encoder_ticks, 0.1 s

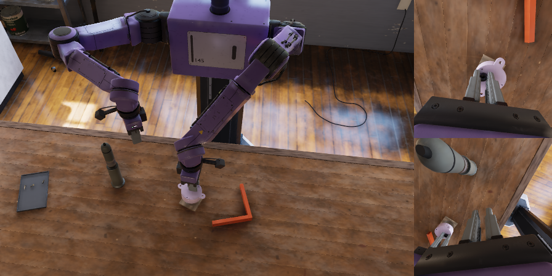R joints 99 62 87 119 -47 -113 -27, 438 -227 937, 1 1 -100, -86 -50 -1, 15. L joints 119 -12 34 71 -12 -66 -31, 531 -22 834, -3 3 -100, 100 -9 -3, 15. Torso joints 688. Base. Camera 1179 113 1923, -61 -9 -79, -14 99 0
3174,2759,3042,3401,1516,765,1742,15,3402,1909,2433,2854,1915,1299,1694,15,688,0,0,2048

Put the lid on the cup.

3174,2758,3042,3400,1517,765,1741,15,3400,1908,2432,2853,1914,1300,1694,29,688,0,0,2048
